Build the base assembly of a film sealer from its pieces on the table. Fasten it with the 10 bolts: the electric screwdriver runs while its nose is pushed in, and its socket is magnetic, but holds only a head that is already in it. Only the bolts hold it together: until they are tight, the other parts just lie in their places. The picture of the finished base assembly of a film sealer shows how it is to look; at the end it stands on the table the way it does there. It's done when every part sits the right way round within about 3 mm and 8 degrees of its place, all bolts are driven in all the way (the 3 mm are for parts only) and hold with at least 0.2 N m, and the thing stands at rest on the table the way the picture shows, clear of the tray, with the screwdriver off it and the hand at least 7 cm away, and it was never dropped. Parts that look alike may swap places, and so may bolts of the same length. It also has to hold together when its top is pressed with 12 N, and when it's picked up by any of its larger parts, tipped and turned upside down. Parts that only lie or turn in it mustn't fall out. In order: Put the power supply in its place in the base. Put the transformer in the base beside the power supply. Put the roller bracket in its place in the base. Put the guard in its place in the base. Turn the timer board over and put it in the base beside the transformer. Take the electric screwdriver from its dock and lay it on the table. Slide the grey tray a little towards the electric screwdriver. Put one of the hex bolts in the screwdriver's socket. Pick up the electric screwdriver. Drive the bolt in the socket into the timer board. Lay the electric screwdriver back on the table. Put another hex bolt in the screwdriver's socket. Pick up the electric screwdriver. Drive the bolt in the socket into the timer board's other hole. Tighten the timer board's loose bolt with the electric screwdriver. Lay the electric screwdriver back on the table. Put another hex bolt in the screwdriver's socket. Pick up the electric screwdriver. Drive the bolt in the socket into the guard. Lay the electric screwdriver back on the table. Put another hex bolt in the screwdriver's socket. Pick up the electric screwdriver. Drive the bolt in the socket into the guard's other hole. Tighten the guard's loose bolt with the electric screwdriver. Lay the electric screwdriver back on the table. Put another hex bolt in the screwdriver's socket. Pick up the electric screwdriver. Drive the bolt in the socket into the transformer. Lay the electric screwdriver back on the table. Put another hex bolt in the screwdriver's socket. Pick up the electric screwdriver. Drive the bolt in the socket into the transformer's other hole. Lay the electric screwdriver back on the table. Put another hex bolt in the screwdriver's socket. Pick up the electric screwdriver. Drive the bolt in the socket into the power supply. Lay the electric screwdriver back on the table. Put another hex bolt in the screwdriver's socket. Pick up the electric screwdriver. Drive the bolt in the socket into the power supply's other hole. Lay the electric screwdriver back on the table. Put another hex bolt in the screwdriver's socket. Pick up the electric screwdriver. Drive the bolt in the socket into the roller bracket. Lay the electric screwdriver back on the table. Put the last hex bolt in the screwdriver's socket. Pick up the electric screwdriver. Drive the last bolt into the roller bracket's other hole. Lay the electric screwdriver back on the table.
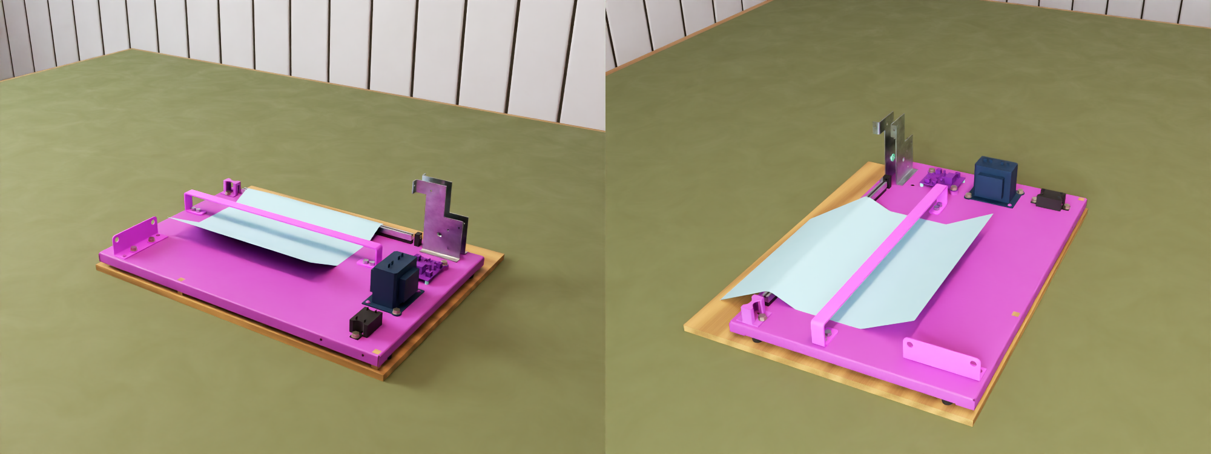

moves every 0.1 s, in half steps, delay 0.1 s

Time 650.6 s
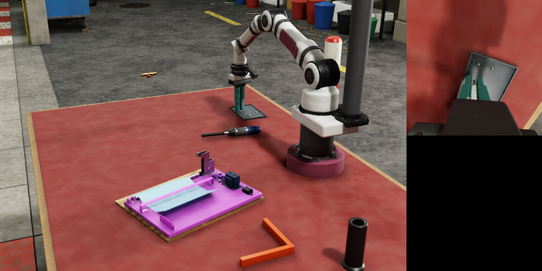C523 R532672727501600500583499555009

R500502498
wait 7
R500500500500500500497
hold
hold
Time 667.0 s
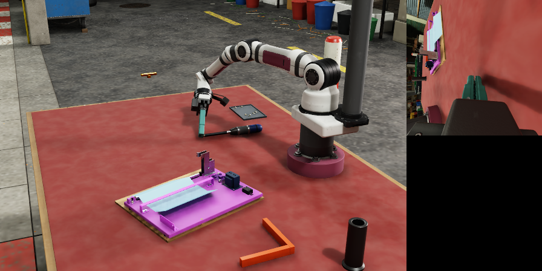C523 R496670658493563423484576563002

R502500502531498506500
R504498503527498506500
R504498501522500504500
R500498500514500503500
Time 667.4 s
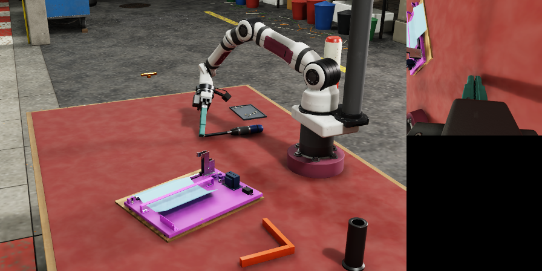C523 R496670658491576435481563576002

hold
R494500499
R492500498
hold
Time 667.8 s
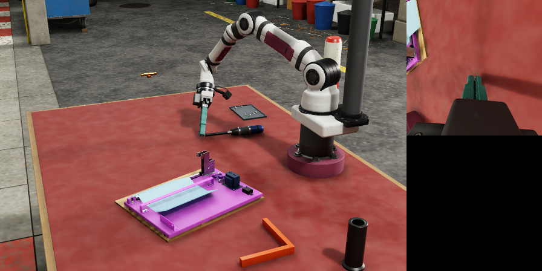C523 R496669658491578438481559578002

hold
hold
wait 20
R498500500500500500515
R498500500500500500508
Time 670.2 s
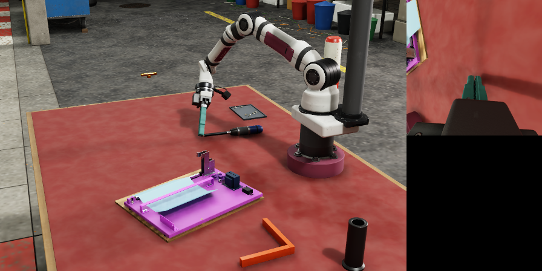C523 R495669658491578438481559578002

hold
hold
hold
hold
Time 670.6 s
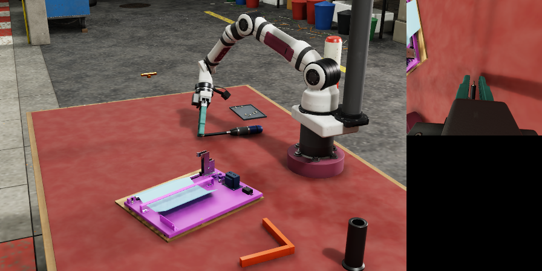C523 R495669658490578438481559578017

hold
hold
hold
hold
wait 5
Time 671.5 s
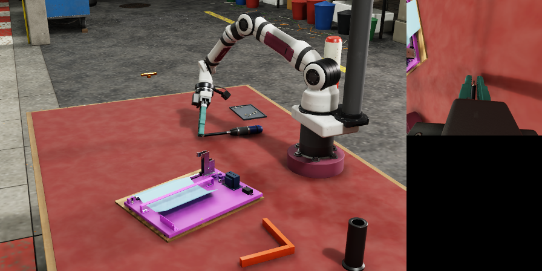C523 R495669658490578438481559578010

hold
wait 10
R500498500
R502496502
R501492506
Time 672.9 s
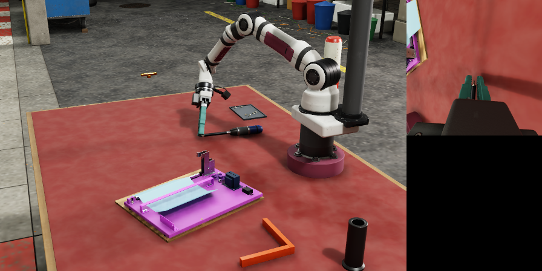C523 R495669658490578438481559578010

R500486508
R502480509496504497505
R508474510493510494500
R515470507488518491510
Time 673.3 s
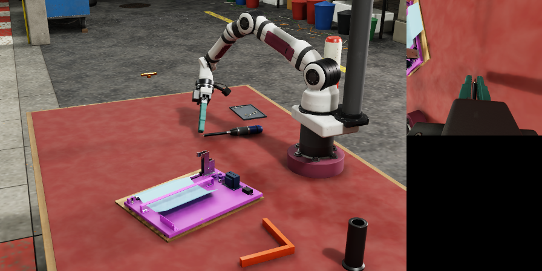C523 R496664660489576436486562577020

R519468506482526488500
R522470504477534483505
R524472501472540478500
R524476501468544477505
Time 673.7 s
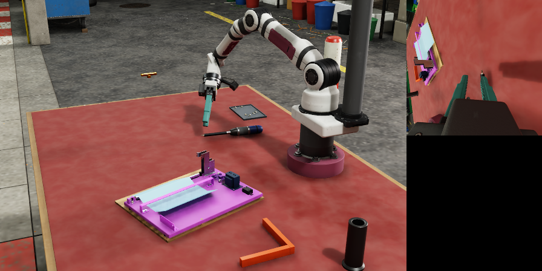C523 R501658661482568429510573567025

R524480501466546477500
R524486501466548475506
R524490501466548475500
R522490501466548475505
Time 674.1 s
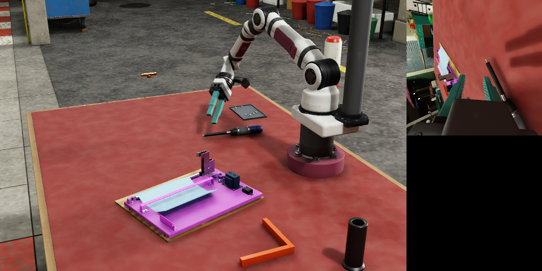C523 R506655661466554423543582538036

R522492501466548475500
R522492502466546475504
R521494506466546477500
R523496507468548475500
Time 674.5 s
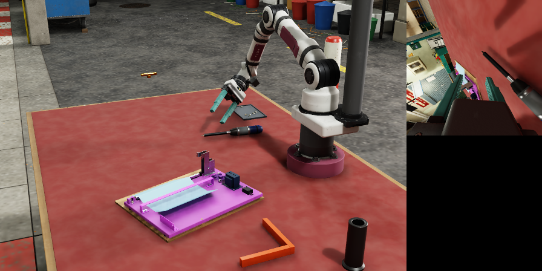C523 R510653662448543426564576499045

R523500507468548475500
R523502507468546475500
R523504507466546475500
R524506505466548475504
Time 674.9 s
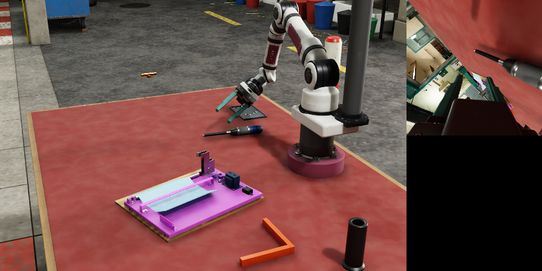C523 R515654663431538439569558458045

R525508505468548475500
R527508506468546475500
R527512506466546475500
R527516506468546477497
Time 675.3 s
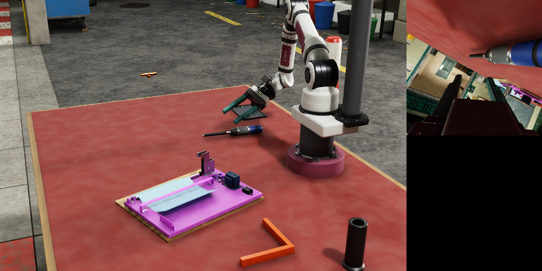C523 R521656664419539457556532423049

R525520505470546477500
R524522503472540478500
R520520502475532481500
R516514501482524486500
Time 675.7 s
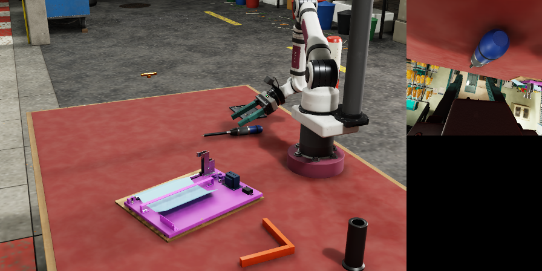C523 R526660665414545475530505405046

R510510500488518489500
R506506501493510493500
hold
hold
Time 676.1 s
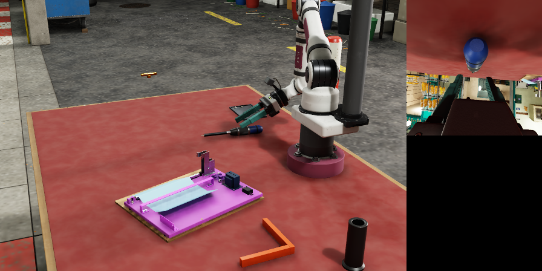C523 R527661666415547479524500403046

R500500500
hold
hold
hold
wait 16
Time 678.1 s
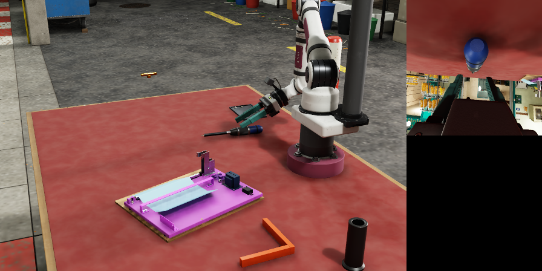C523 R527661666415547478525500403046

hold
hold
hold
hold
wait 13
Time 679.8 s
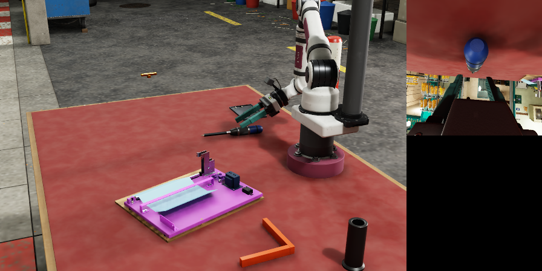C523 R527661666415547478525500403046

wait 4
R500502500
R500506500
R498510502
R498516502500498500500
R500524502
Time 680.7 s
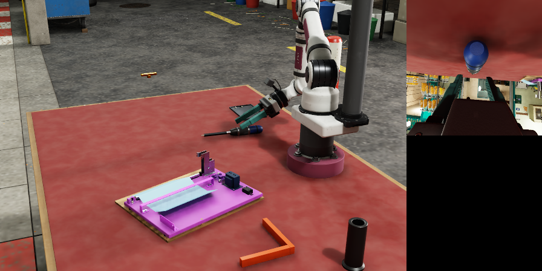C523 R527663666415547478525500403046

R500530500
R500528500
R500522500
R500516500500500500496
